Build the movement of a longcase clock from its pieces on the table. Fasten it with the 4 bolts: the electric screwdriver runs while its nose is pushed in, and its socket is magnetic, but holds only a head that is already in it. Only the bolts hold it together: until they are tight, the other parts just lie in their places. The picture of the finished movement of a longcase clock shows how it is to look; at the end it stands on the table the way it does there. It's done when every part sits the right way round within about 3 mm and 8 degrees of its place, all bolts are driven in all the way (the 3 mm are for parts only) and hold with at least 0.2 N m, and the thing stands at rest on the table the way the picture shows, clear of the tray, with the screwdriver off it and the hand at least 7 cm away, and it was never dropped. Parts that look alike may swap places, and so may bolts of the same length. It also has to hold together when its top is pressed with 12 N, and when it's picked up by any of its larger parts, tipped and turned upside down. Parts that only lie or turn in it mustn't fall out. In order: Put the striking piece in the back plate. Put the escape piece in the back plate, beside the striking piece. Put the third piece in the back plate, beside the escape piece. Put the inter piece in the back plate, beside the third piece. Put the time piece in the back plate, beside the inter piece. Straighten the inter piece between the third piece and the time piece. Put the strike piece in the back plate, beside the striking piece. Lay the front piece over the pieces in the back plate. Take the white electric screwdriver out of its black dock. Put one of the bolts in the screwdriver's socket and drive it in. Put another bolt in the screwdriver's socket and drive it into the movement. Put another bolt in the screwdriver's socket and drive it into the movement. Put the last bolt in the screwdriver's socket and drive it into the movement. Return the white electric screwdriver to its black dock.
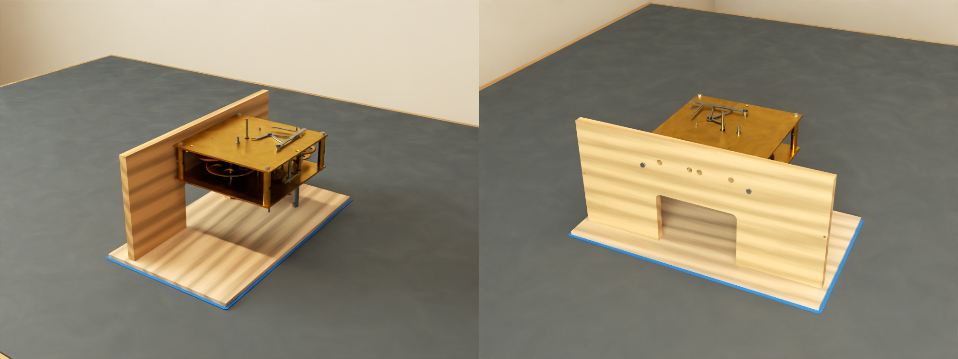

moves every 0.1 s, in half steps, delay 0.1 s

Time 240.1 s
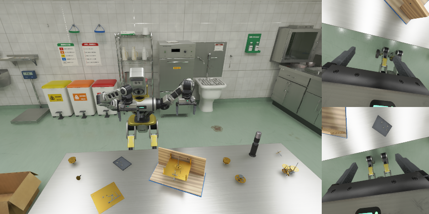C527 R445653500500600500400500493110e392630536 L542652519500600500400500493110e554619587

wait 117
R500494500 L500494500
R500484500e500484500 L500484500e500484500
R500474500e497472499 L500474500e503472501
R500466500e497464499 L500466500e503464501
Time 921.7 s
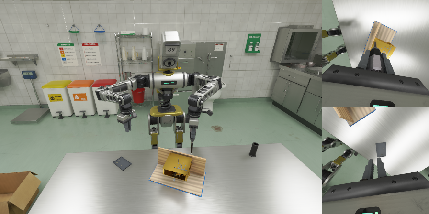C527 R448657475500600500445501416011e398614526 L545650453503600501481502402032e584592512

L500512500
hold
L498498501
hold
hold
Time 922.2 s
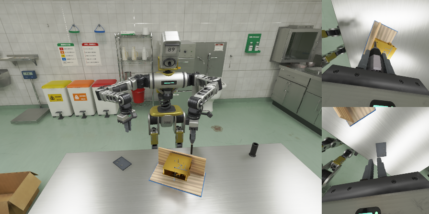C527 R448657475500600500445501416011e398614526 L545653453503600501481502402032e584594512

hold
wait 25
L500504500
L499516498
L499522498
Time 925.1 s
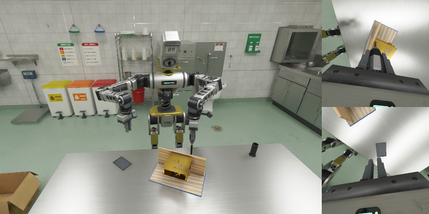C527 R448657475500600500445501416011e398614526 L545654453503600501481502402032e584594512

L500518500
L501514502
L501512502
L500510500e498498501
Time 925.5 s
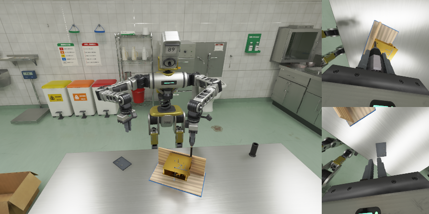C527 R448657475500600500445501416011e398614526 L545658453503600501481502402032e585596511

Re500494500 L500504500
L500500500
L500502500
hold
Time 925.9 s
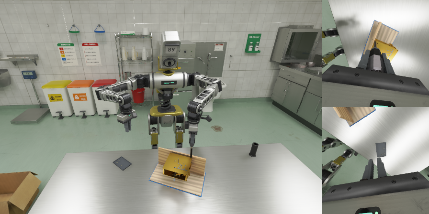C527 R448657475500600500445500416011e398613526 L545660453503600501481502402032e584596511

L498502501
hold
hold
hold
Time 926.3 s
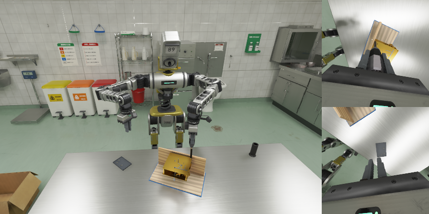C527 R448657475500600500445501416011e398614526 L545660453503600501481502402032e584597511

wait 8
L498500501
L498502501
L498504501
L500504500
L500506500
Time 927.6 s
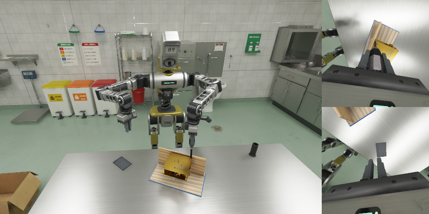C527 R448657475500600500445501416011e398614526 L545661453504600501481502402032e584597511

L500508500
L500508500
L500508500
L500510500
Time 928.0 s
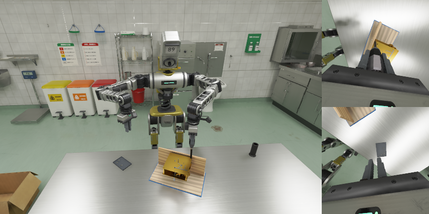C527 R448657475500600500445500416011e398614526 L545661453504600501481502402032e584597511

L500510500
L500510500
L500512500
L500512500
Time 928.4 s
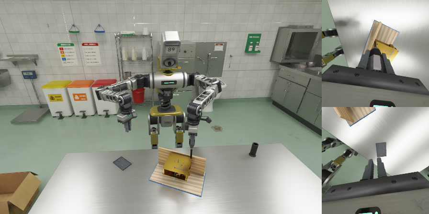C527 R448657475500600500445500416011e398614526 L545662453504600501481502402032e584597511

L498512501
L498514501
hold
L500516500
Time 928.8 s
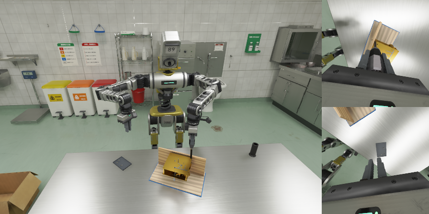C527 R448657475500600500445500416011e398614526 L545662453504600501481501402032e584598511

hold
hold
hold
hold
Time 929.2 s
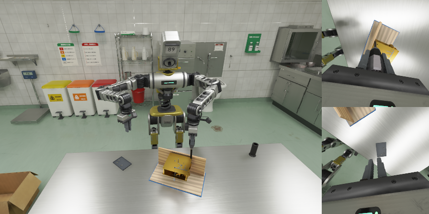C527 R448657475500600500445500416011e398614526 L545662453504600501481502402032e584598511

hold
hold
hold
hold
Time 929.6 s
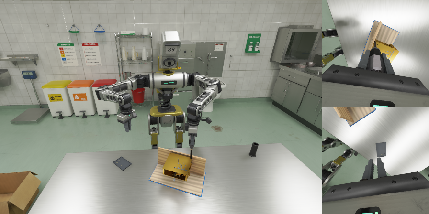C527 R448657475500600500445500416011e398614526 L545662453504600501481502402032e584598511

hold
hold
hold
hold
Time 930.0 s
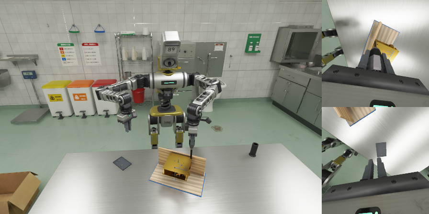C527 R448657475500600500445500416011e398614526 L545663453504600501481502402032e584598511

hold
hold
hold
hold
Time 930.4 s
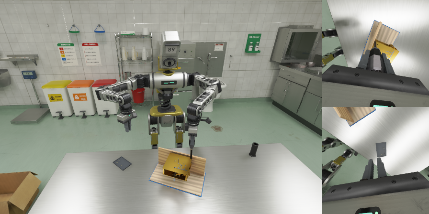C527 R448657475500600500445500416011e398614526 L545663453504600501481502402032e584598511

hold
hold
hold
hold
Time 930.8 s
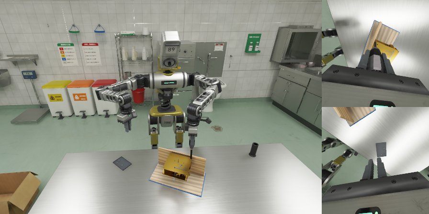C527 R448657475500600500445500416011e398614526 L545663453504600501482502402032e584598511

hold
hold
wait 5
L500504500
L500498500
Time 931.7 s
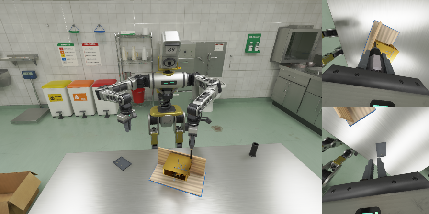C527 R448657475500600500445500416011e398614526 L545663453504600501481502402032e584598511

L500496500
L499494503
L499490503
L498482501
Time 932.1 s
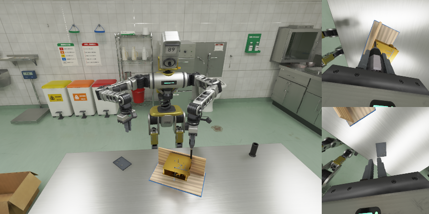C527 R448657475500600500445501416011e398614526 L545662453504600501481501402032e585597511

L498472501
L500470500
L502464499
L500460500
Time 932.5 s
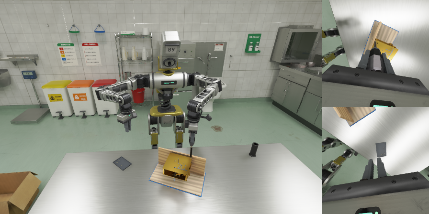C527 R448657475500600500445500416011e398614526 L545657453503600501481502402032e584596511

L501462502
L501474502
L501488502
L500496500
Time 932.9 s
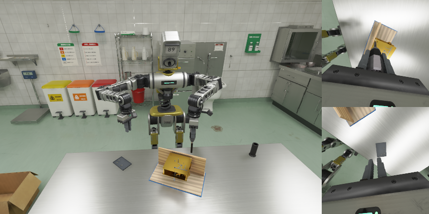C527 R448657475500600500445501416011e398614526 L545650453503600501481502402032e585592512

hold
hold
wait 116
R496512500499518503500 L510496508500512500500
R488528500501540506500 L526494519500532500500e536488513
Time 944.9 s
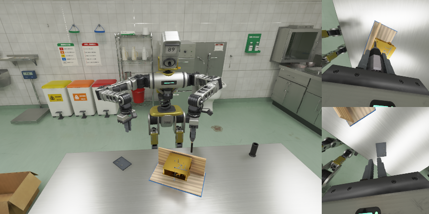C527 R448657475500600500445501416011e398614526 L545650453503600501481502402032e585592512

R483540503502558508500 L545492531501552502500
R479548503501570509500 L560490541504568502500
R477552505497574511500 L568488547504578502500
R477550505498574513503 L568488550503582501500e578494544
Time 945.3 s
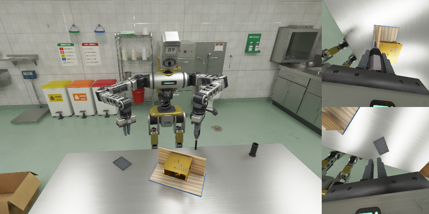C527 R444665475495600503416497446011e398616526 L554649460503600501446502416032e597591516

R479550503497576511500 L568490550503582501500
R479550501494576513496 L568490550503582501500
R479550501494574513500e503510501 L569490552503582501500e565502554
R479548503491574512500 L570488551503582501500
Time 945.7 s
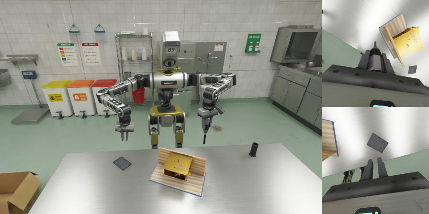C527 R439677476488599505401488501012e398620527 L569647471502600501407502464032e613591527

R479548503489574513500 L570486551501582502500
R479550501490574515500 L569486552501582502500
R478550499488574514500 L567488548503580501500e544506562
R478550502486572515500 L565488545503576501500
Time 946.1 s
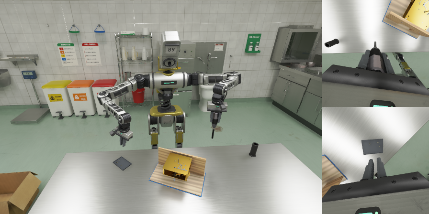C527 R435688476481598508419480555010e400624527 L585644482501600500403501526032e627593540

R476552503486572515503 L551488537501562502500
R476552503483572515500e509516499 L534492526500542500500
R476552503482572516497 L519496512502522499500
R477550505483572518500 L507498503500508500500
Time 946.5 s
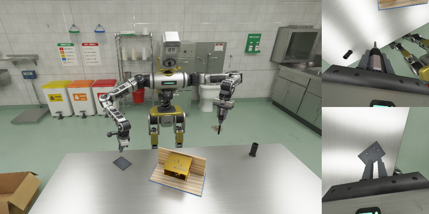C527 R429699476474596510463481591013e401629527 L596642491500600500425500566032e634594551

R477554505482570516500 L500498500500502500500
R477556505480564517500
R476554507483550515500
R478550506489534509500
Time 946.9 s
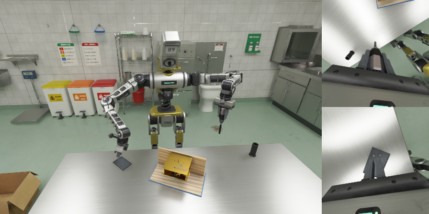C527 R424712477468594513517493598007e404635527 L597642491500600501428500569032e634594552

R481540504493518504500
R488532503497506502500
R495520503
hold
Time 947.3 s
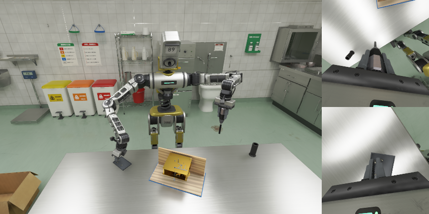C527 R420721478465593513534499594007e406639527 L597642491501600501428500569032e634594552

R498500501
hold
hold
hold
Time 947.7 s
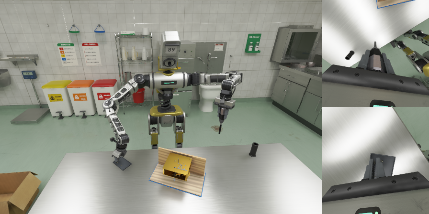C527 R420722479465593513533499594007e406639527 L597642491500600501428500569032e634594552

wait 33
R499504498
R495510496
R495514496
R495512499
